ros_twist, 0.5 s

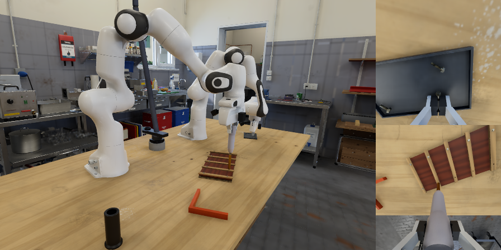R 507 -42 219, 1 0 -100, 0 100 0, 34. L 359 684 15, 0 0 -100, -22 98 0, 2. Camera 904 -931 464, -57 79 -23, 81 59 2

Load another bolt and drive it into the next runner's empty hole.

right_twist: {linear: {x: -0.002, y: -0.003, z: -0.015}, angular: {x: 0.00, y: 0.00, z: 0.00}}
right_gripper: {position: 0.025}
left_twist: {linear: {x: 0.000, y: 0.000, z: 0.000}, angular: {x: 0.00, y: 0.00, z: 0.00}}
left_gripper: {position: 0.000}
